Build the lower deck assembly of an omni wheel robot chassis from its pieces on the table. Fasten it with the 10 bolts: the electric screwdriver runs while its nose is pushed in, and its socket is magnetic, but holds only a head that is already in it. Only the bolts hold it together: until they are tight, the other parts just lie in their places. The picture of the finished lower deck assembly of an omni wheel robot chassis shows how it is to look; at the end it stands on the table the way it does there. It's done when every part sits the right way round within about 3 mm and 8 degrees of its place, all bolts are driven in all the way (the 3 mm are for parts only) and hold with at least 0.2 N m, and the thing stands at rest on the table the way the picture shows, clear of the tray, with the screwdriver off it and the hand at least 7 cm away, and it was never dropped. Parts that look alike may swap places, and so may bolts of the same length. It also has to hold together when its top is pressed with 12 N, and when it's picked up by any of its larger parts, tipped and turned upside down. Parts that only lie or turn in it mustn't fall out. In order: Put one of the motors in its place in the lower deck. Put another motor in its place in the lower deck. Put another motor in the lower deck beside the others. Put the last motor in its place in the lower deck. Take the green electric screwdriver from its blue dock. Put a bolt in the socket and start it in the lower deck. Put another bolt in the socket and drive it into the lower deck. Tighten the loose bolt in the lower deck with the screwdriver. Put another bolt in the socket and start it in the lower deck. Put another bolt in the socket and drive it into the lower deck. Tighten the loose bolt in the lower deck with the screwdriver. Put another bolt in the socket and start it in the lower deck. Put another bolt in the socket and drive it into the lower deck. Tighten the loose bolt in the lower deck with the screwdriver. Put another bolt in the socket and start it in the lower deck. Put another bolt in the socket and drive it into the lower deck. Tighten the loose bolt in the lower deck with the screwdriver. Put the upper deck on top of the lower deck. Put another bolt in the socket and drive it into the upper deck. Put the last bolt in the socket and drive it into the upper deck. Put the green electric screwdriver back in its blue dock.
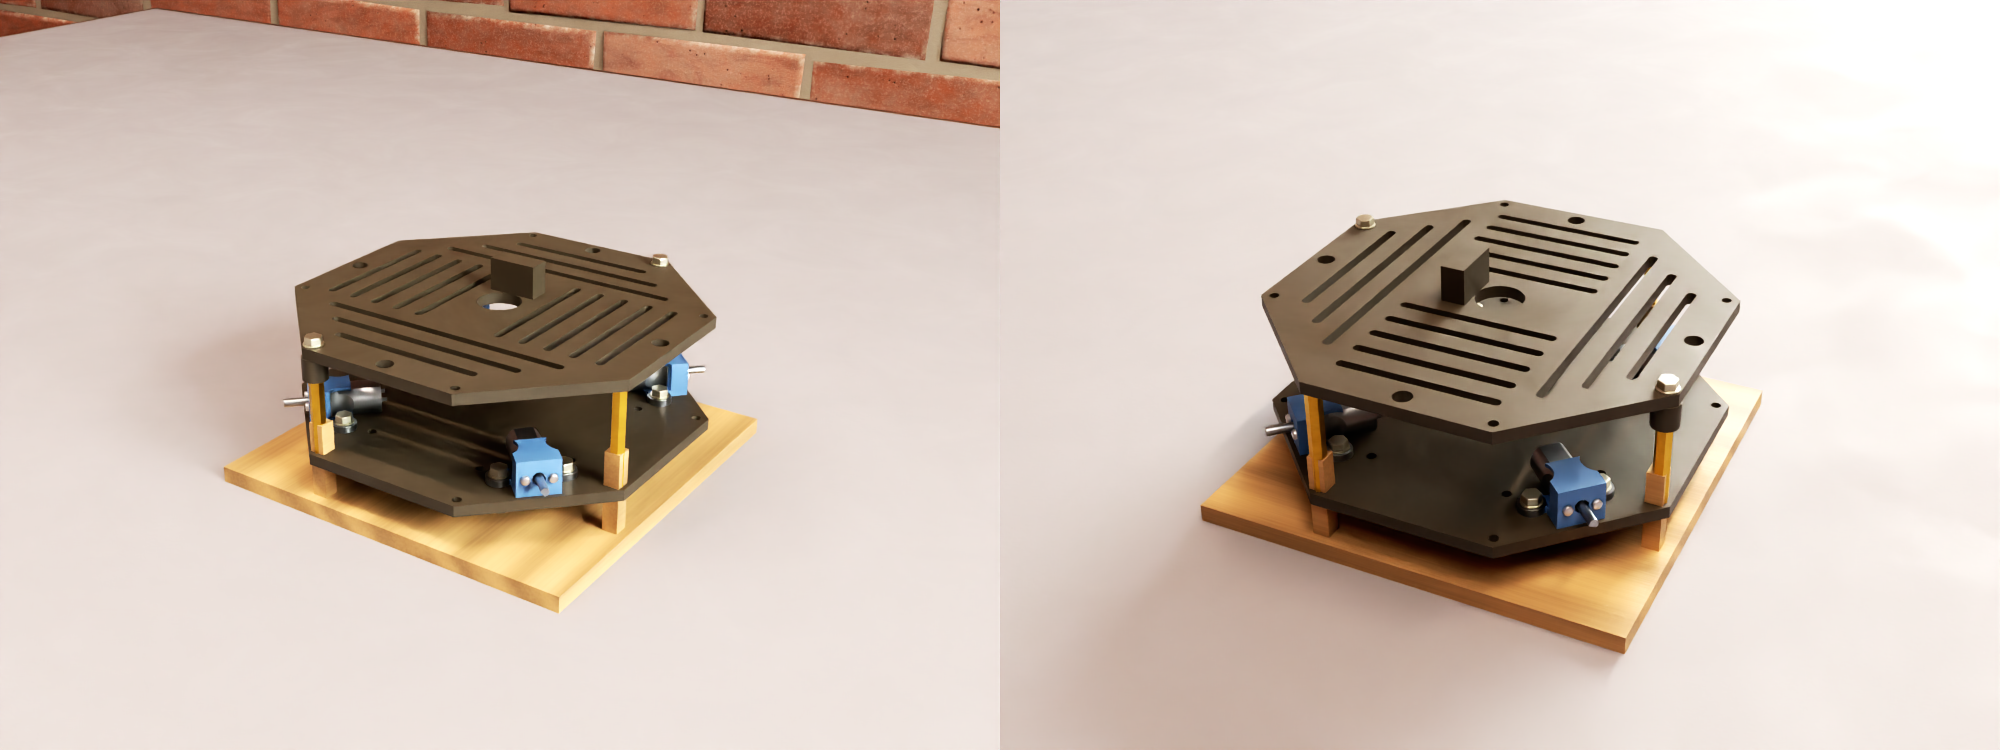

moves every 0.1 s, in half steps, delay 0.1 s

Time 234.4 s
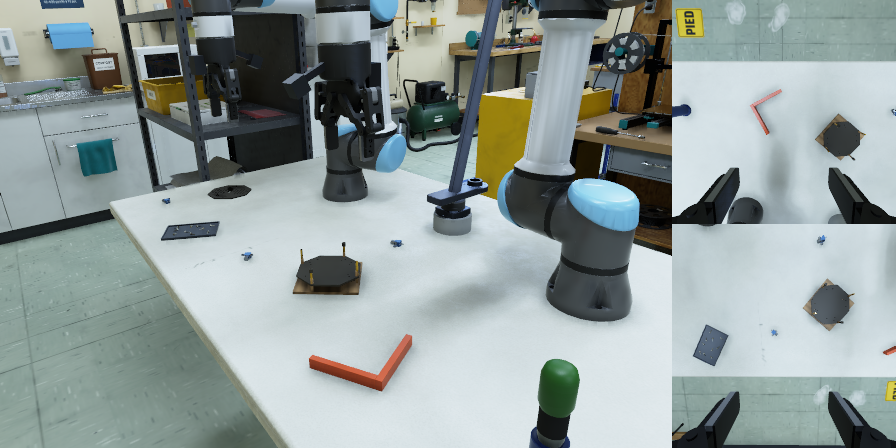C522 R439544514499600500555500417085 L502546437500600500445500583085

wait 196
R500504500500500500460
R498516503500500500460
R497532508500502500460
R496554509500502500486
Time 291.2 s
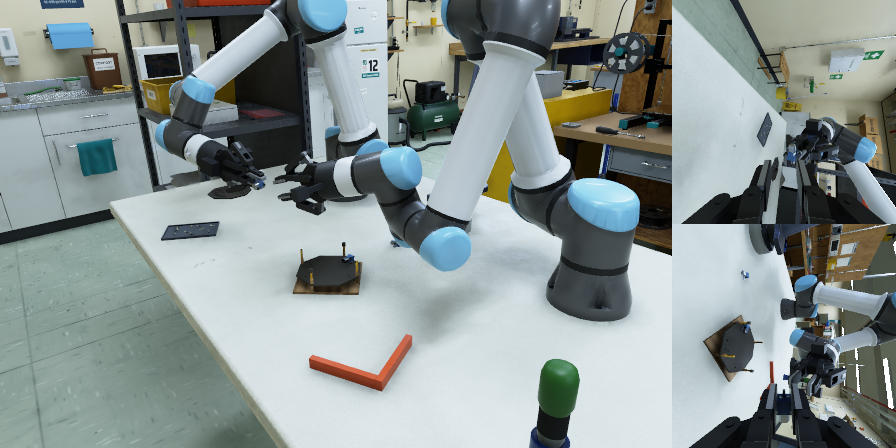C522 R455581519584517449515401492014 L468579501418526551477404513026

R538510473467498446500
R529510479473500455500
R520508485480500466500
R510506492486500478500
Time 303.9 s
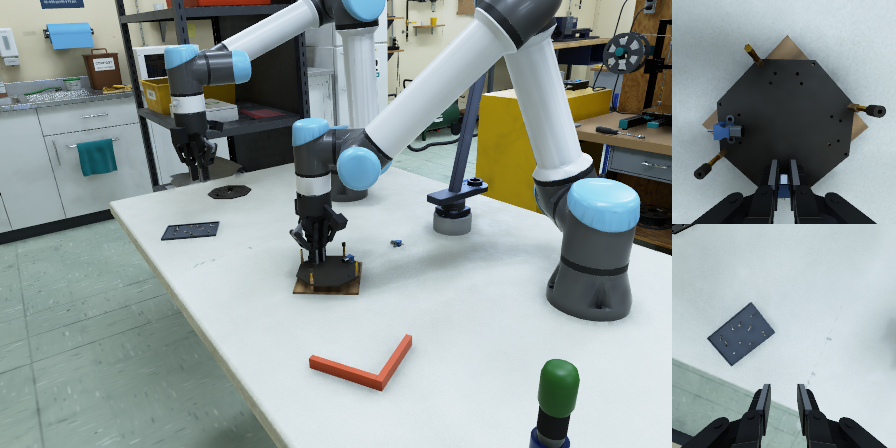C522 R410585551499600500585501447028 L484623505499600501423500436010

hold
hold
hold
hold
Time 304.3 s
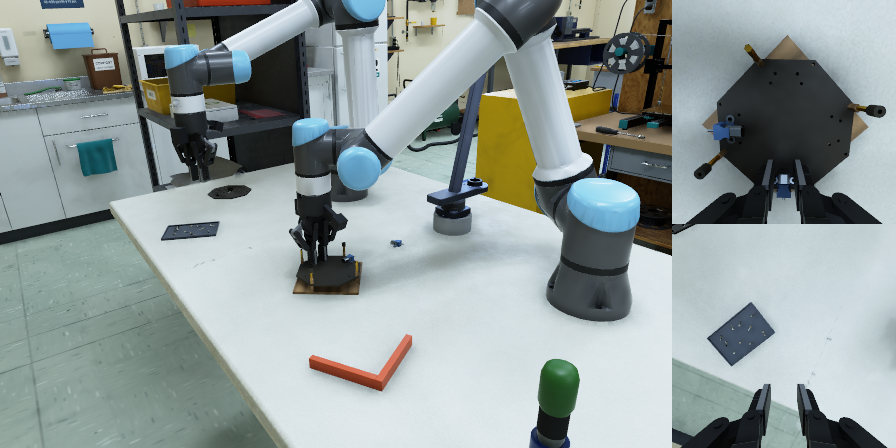C522 R410585551499600500585501447028 L484623505499600501423500436019

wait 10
R500500500500500500512
R511502498500498500500 L500488500
R527504497500494500500 L500472500
R549506493500488500500 L500448500
R571510489500482500500 L504428498500500500521
R587512487500478500500 L511424491
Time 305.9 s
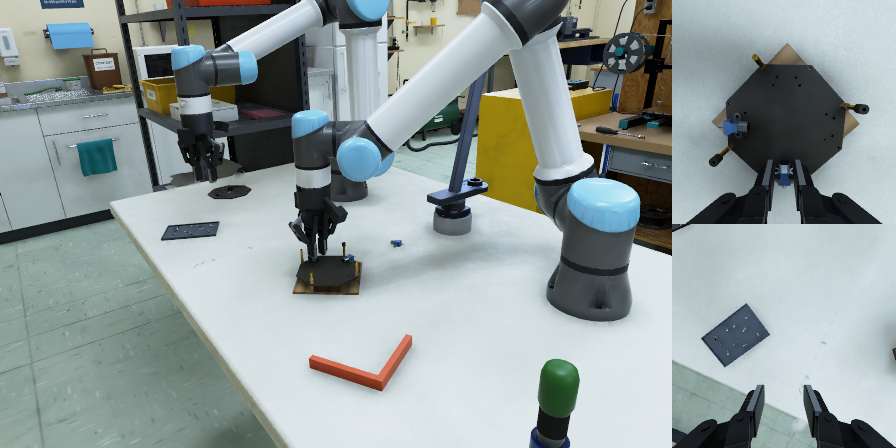C522 R418586550499600500588501453040 L484614505499600501423500436019

R595512486500478500500 L524436480500498500500
R599512484500476500500 L541458465500494500500
R598514485500476500500 L556484454500492497500
R600514486500476497500 L568498445500490497500
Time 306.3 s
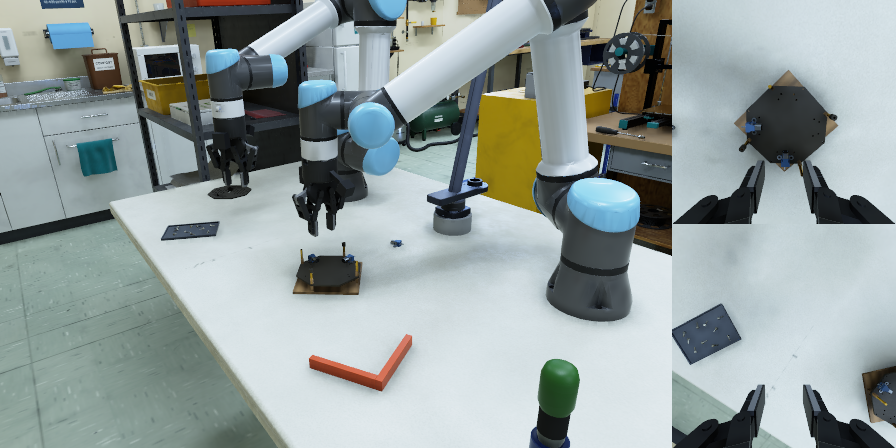C522 R441590546498600500596502472040 L492602498499600502426500433040

R598514485500476497500 L576502440500488500500
R598514485500476500500 L578502437498486499500
R598514485500478500500 L577502434498486499500
R598512485499478497500 L577500434498486499500
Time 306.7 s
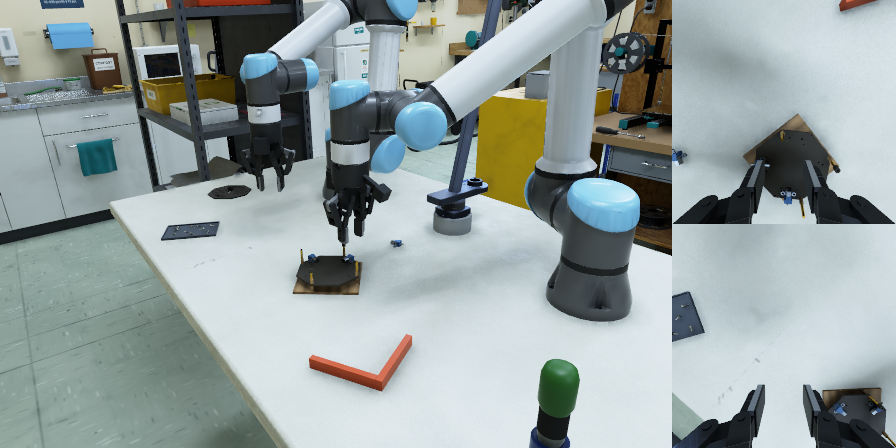C522 R461593543498600500599502488040 L507603486498600502432500427040

R595514486500476497500 L578500437500486497500
R598514485498476499500 L578500437500486497500
R598514485500476500500 L576502436497488498500
R595512486500476500500 L576502436497488498500
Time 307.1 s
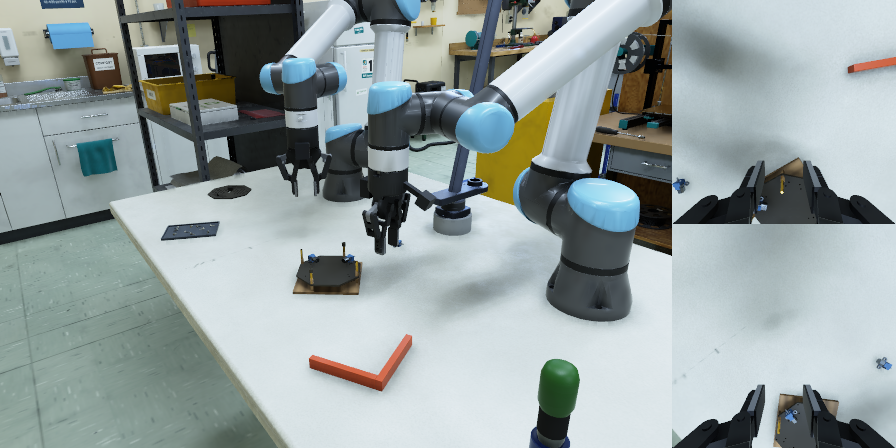C522 R482596540498600500600502506040 L524603472498600502440500420040

R597512487500476497500 L578500437500486497500
R598512488500476497500 L581498437500486497500
R598514485500476497500 L579498436497486498500
R598514485500476497500 L577500434497486498500
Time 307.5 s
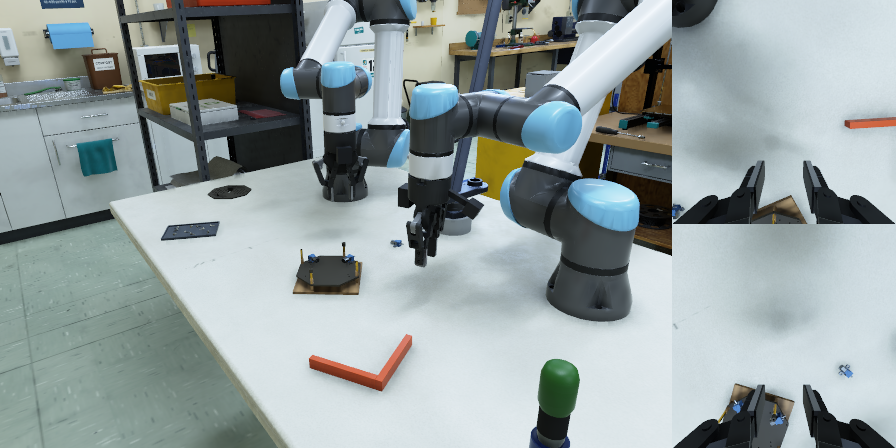C522 R504598537498600500597502524040 L542603458498600502448500415040

R598512485498478499500 L577500434498486496500
R595512486498478499500 L579500436500486497500
R590512487500478497500 L577500434500488497500
R573518490500482497500 L577500434500488497500
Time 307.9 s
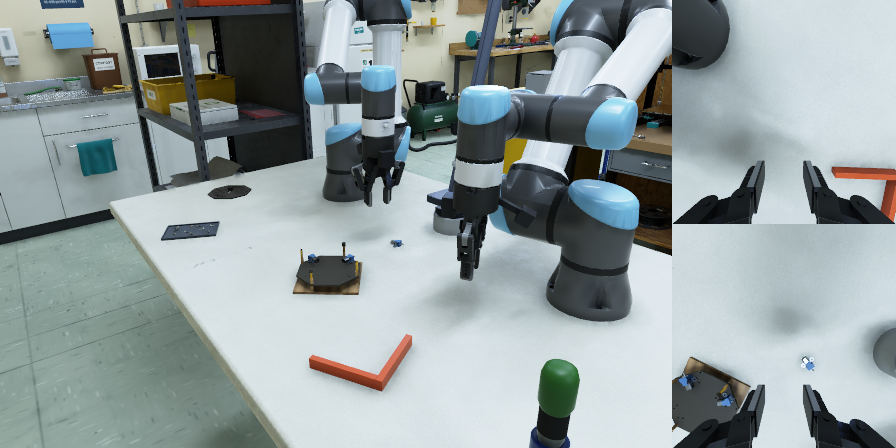C522 R525601534498600500591502541040 L558603444498600501457500410040

R550524491500488497500 L577500434500486497500
R526530494500494497500 L577500434498486496500
R508532496 L578500433498486496500
R498522499 L579498436500486497500
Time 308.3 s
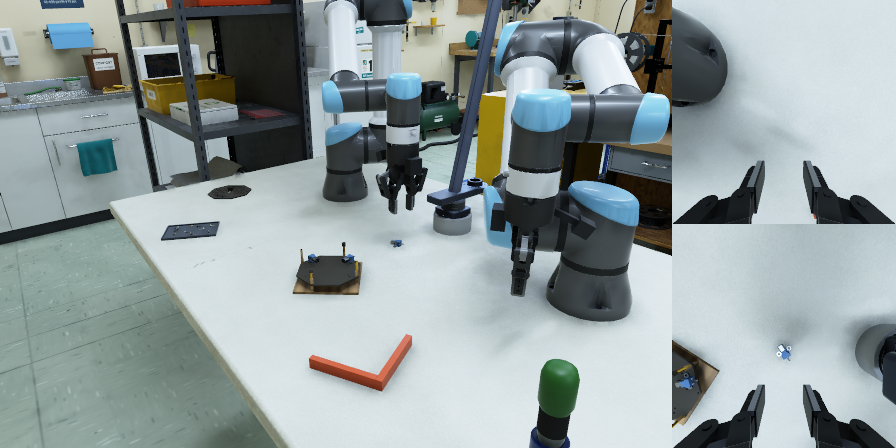C522 R535607532499600500588501548040 L575603430499600501466500406040

R498508499 L578498437500486497500
L560498452500490497500
L530498477
hold
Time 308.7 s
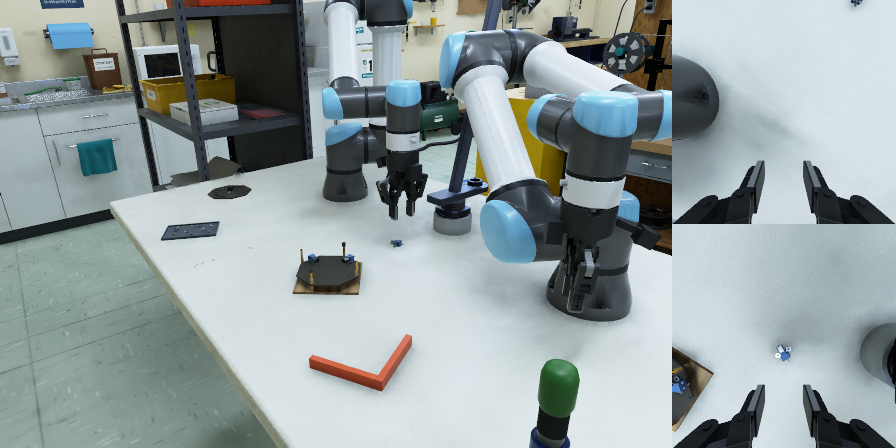C522 R535609532499600500588501548040 L589603418499600501475500403040

L501500498
R500500500
L500500500500500500500
hold
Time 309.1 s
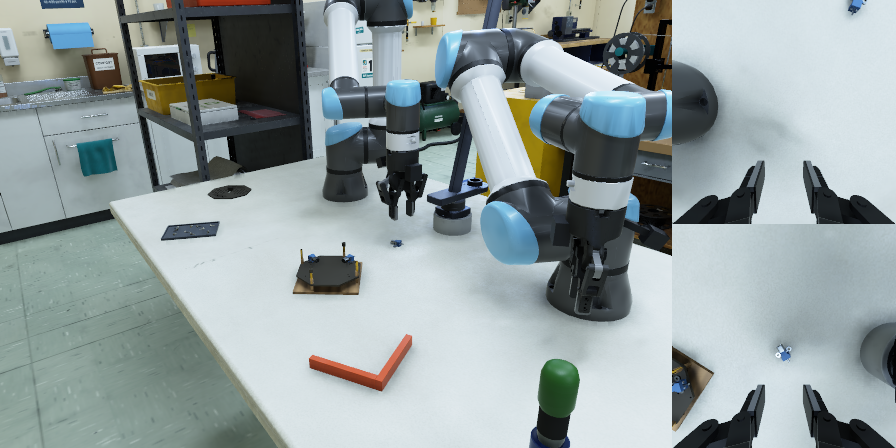C522 R535609532499600500588501548040 L589603418499600500475500403040

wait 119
R499502502500508500488 L503500492500498500500
R497504500500520500500 L506500480
R496506502500536500500 L510500461500496500500
R497508505500550500500 L515500440500492500500
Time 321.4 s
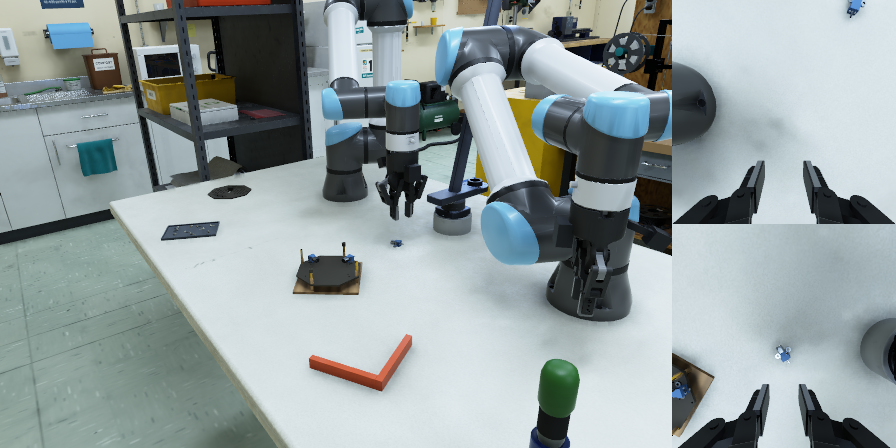C522 R534609532499600499592501538028 L590603415499600501476500403040

R495508507500560500500 L519502423500488500500
R494508505500562500500 L523502414498488499500
R495510504500560500500 L532502412497488500500
R495510504500560500500 L543502418497486500500
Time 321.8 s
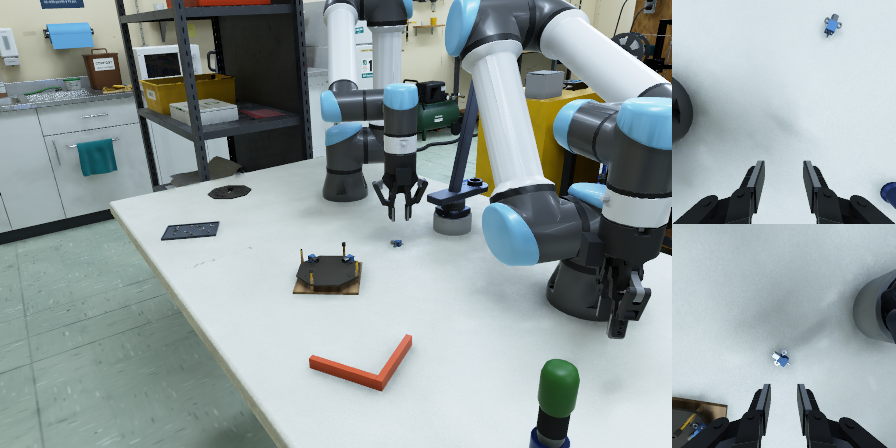C522 R533611534500600499600500494028 L595603398499600501484501401040

R495510507500560500500 L556504427498486499500
R495510507500560500500 L568508440498488499500
R494508505500560500500 L581510454497490498500
R494508505500560500500 L589510467497490498500
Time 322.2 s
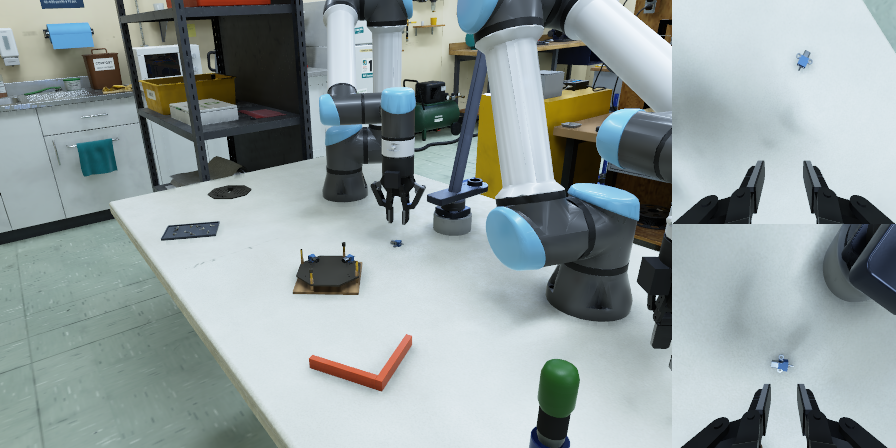C522 R532614535500600499586500450028 L608604383499600501493501400040

R495508507500560500500 L593512475498490499500
R495510507502560501500 L593512479498490499500
R495510504502560501500 L587512483498490499500
R495510504500560500500 L582510484498492499500
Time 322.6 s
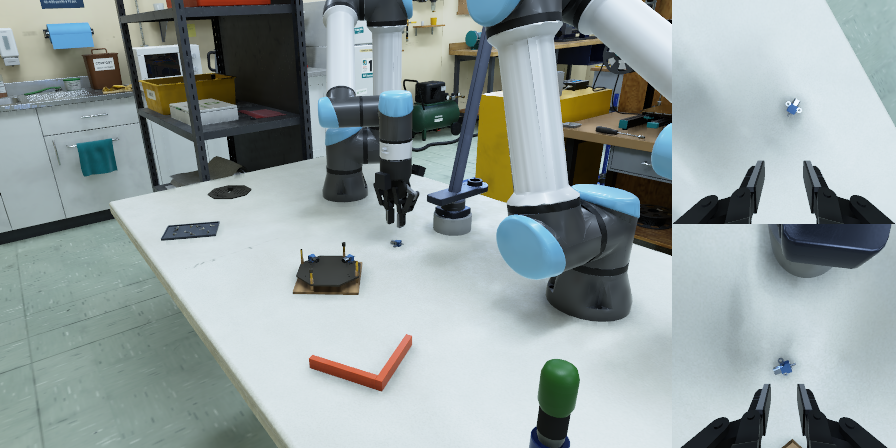C522 R531616536499600500554500416028 L628607377499600500501500400040

R495508507499560502500 L569508485500494497500
R495508507499560502500 L547506489500494497500
R495510507500560500500 L526504494
R495510504500560500500 L511502498
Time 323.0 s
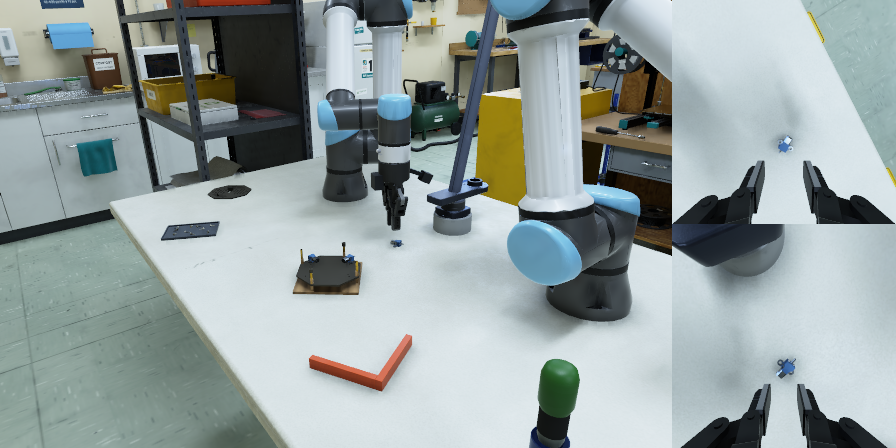C522 R530618537499600499511499401028 L641609375499600500506500400040

R495508504500560500500
R494508505500560500500
R495508507500554500500
R497508505500542500500
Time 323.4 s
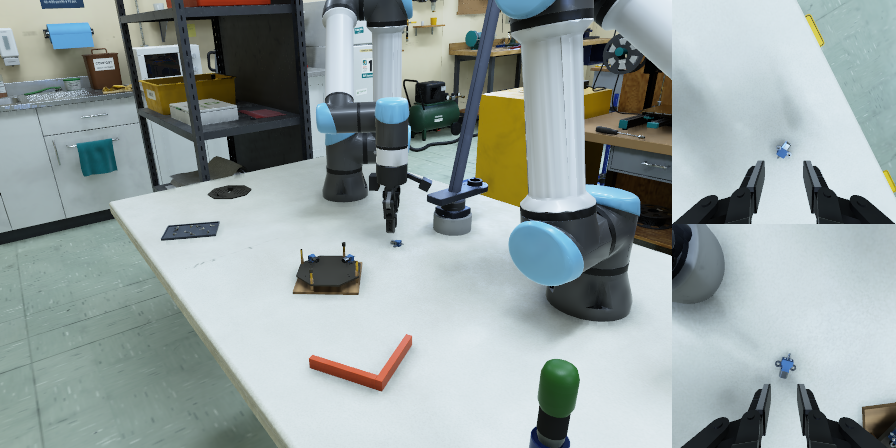C522 R529619538499600499465499406028 L642609375500600500506500400040

R499506502500528500500
hold
hold
hold
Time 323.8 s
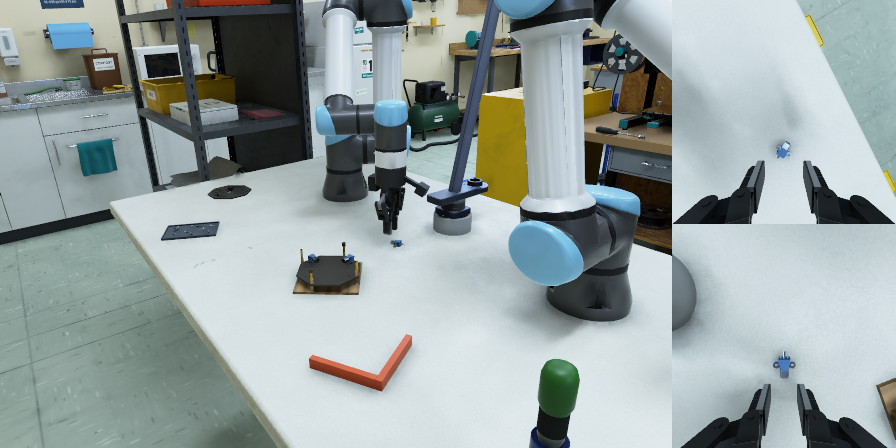C522 R528620539499600500450499414028 L642609375500600500506500400040

hold
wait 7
R500500500500500500495
R498508499
R498518499
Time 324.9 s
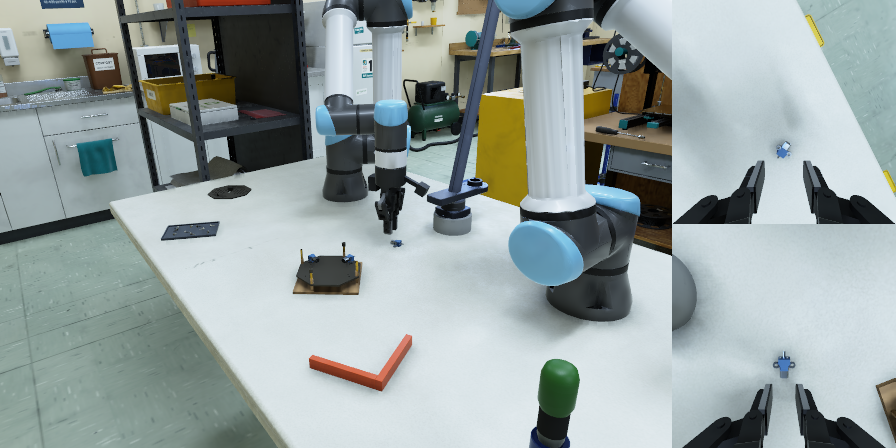C522 R528621539499600499450499413023 L642609375500600500506500400040

R499526502
R500528500
R500526500
R500520500
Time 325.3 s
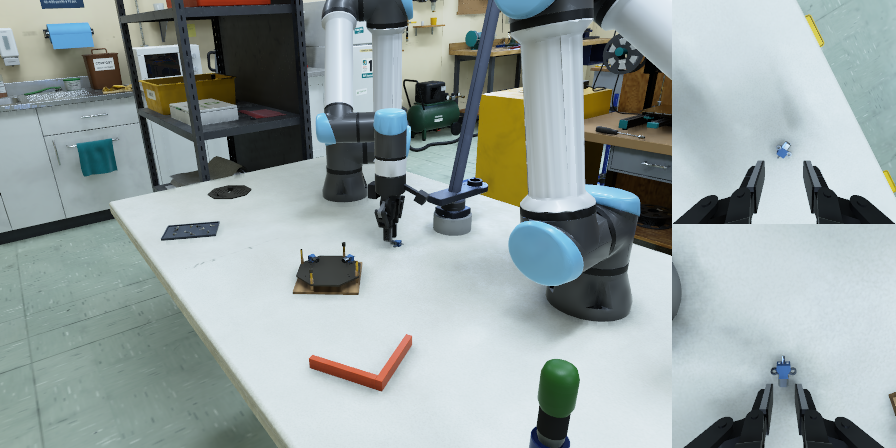C522 R528627539499600500450499413023 L642609375500600500506500400040

R499512502
hold
hold
R501500498500500500477
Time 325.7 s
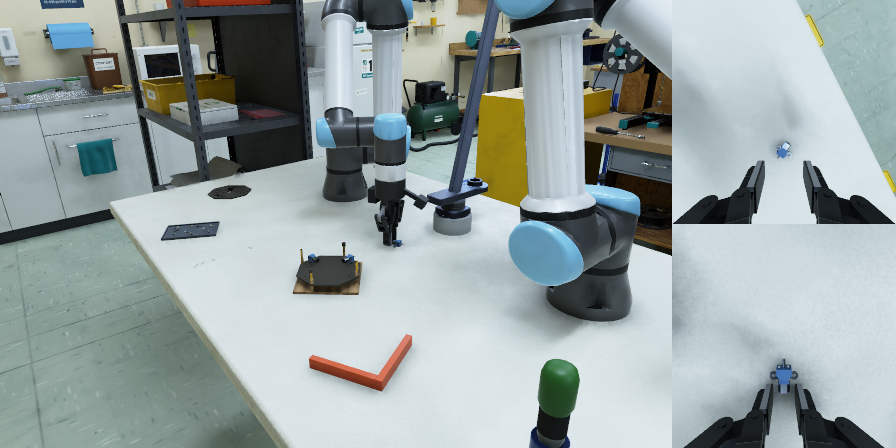C522 R528628539499600500450499413023 L642609375500600500506500400040

hold
R500500500
hold
hold
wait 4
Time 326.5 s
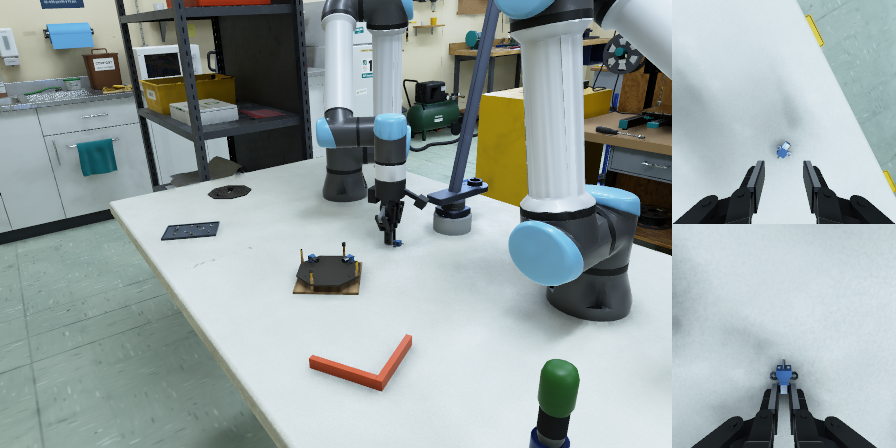C522 R528628539499600500450499413010 L642609375500600500506500400040

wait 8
R500490500
R500476500
R496454495
R490434486
R482422473
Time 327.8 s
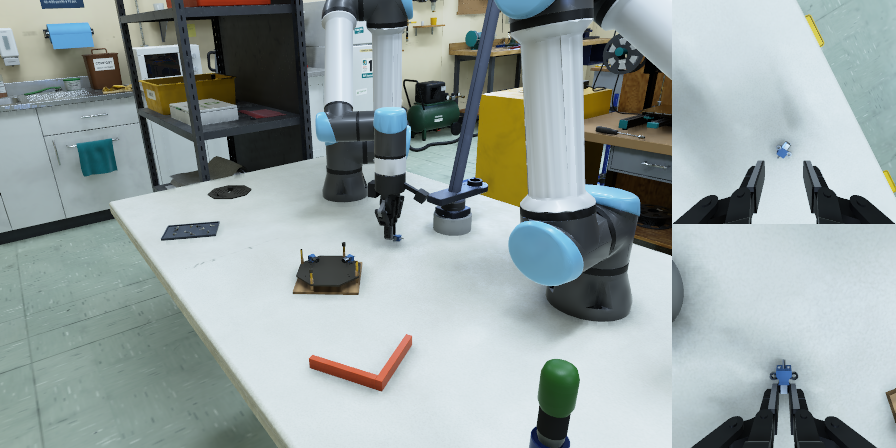C522 R528621538499600499450499413010 L642609375500600500506500400040

R473420462502502501500
R465436449502506501500
R458456434502512501500
R452478425502518501500
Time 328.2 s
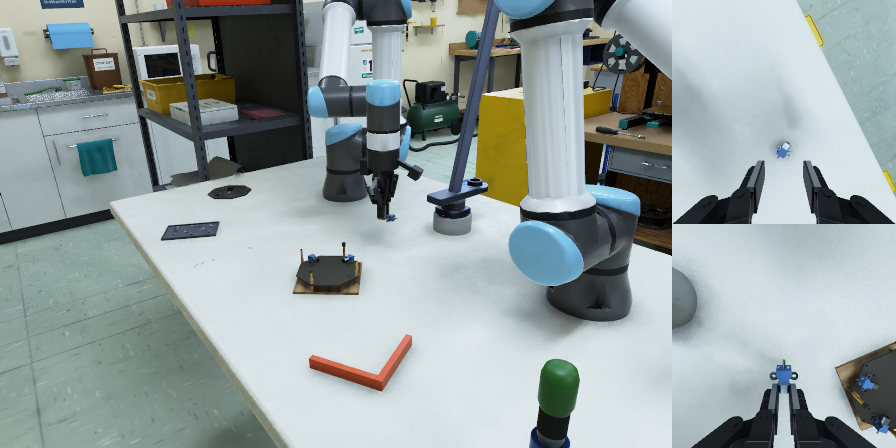C522 R520605526499600500446499416010 L642609375500600500506500400040

R448492420502520504500
R448498417500520503500
R446500416500522503500
R446500416500522503500
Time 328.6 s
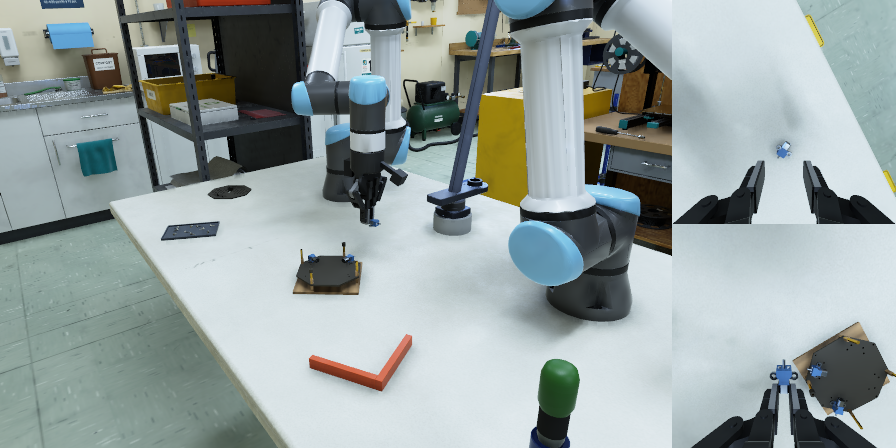C522 R510603510497600502435500424010 L642609375500600500506500400040

R447502419500520503500
R454512429500518503500
R463528440500516503500
R475546458499510502500
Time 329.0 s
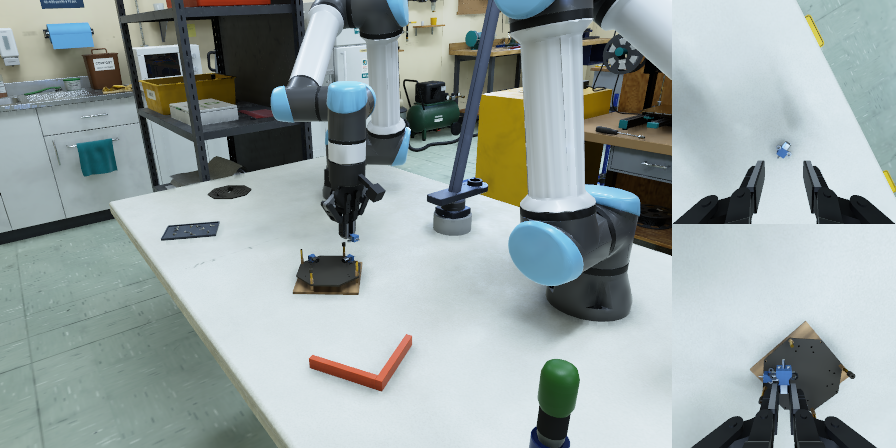C522 R499605494496600504424500435010 L642609375500600500506500400040

R486564478
R496562492
R500546497
R500524500
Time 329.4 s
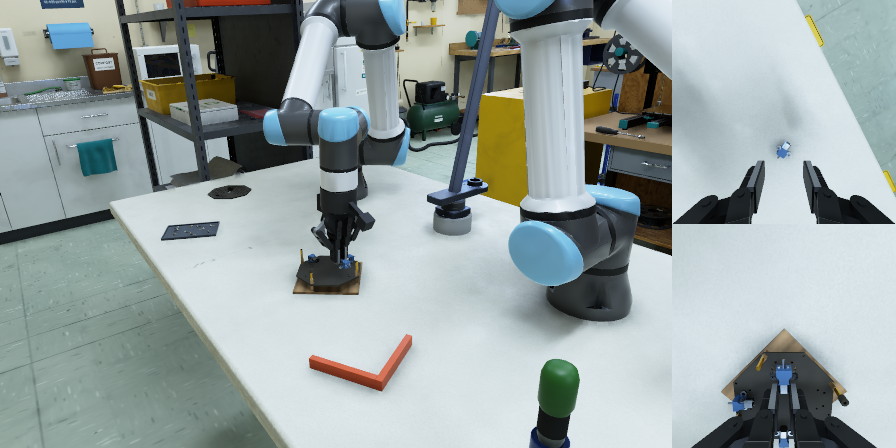C522 R496618489496600504422500437010 L642609375500600500506500400040

hold
hold
hold
hold
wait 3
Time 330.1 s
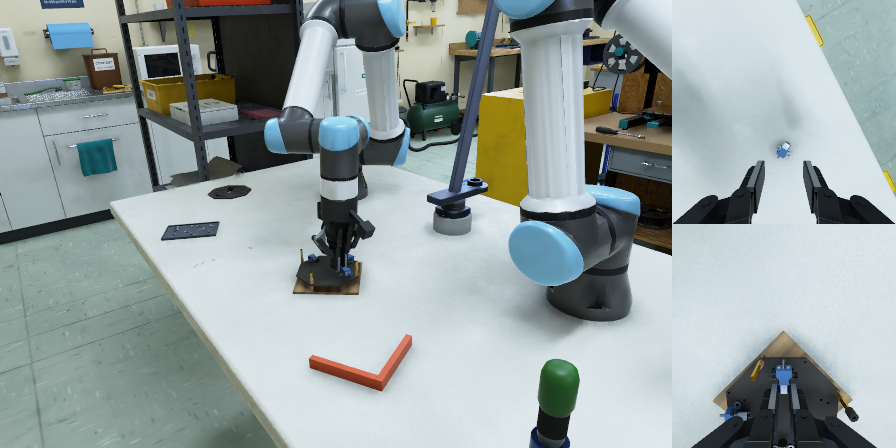C522 R496619489496600504422499437010 L642609375500600500506500400040

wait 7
R500504500
R502508501
R502508501
R500506500
R500506500
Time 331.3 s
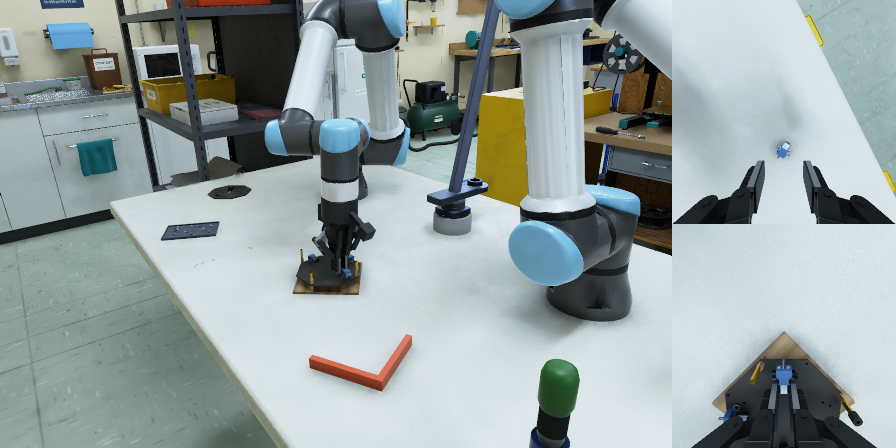C522 R496621489496600504422499437010 L642609375500600500506500400040

hold
R500504500
R500506500
R500506500
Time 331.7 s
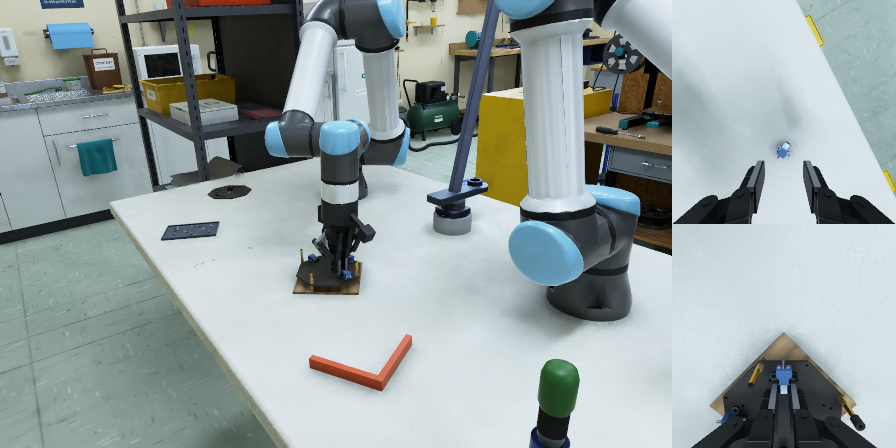C522 R496622489496600504422499437010 L642609375500600500506500400040

R500504500
R500504500
R500500500
hold
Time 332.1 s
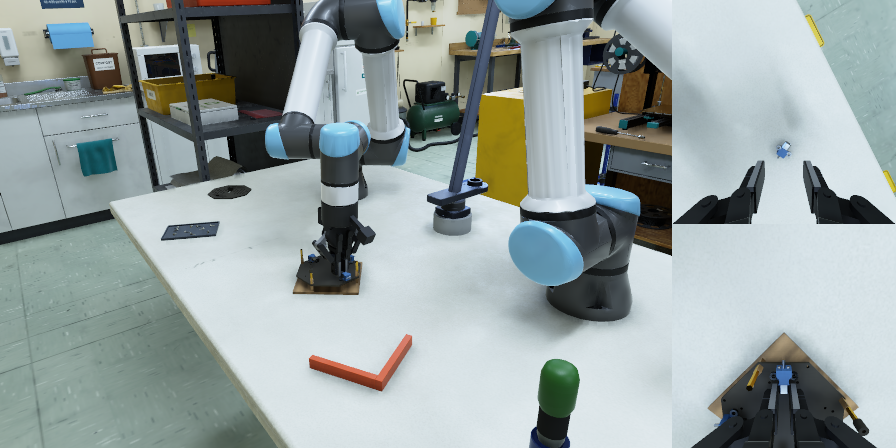C522 R496623489496600504422499437010 L642609375500600500506500400040

hold
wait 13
R500500500500500500515
R500500500500500500509
hold
